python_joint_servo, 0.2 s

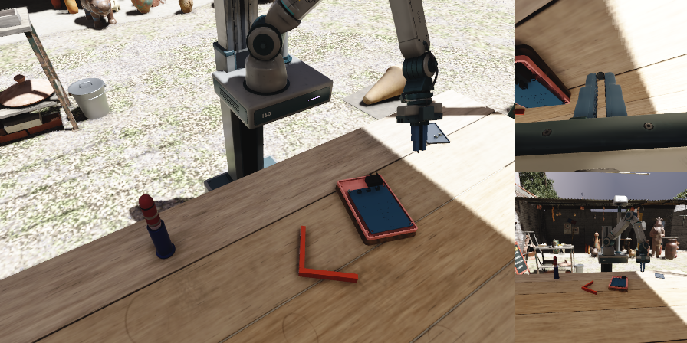R joints -50 40 -18 114 -60 20 -63, 551 223 95, 51 -21 -83, 38 92 0, 8. Torso joints 505. Base. Camera 940 -530 688, -63 35 -69, 50 87 -2
arm.servo_j([-0.870, 0.690, -0.312, 1.985, -1.055, 0.356, -1.107])
arm.gripper.move(0.008)
torso.move(0.505)
base.move(0.000, 0.000, 0.000)

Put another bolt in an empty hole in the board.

arm.servo_j([-0.563, 0.659, -0.104, 1.927, -0.846, 0.425, -1.389])
arm.gripper.move(0.000)
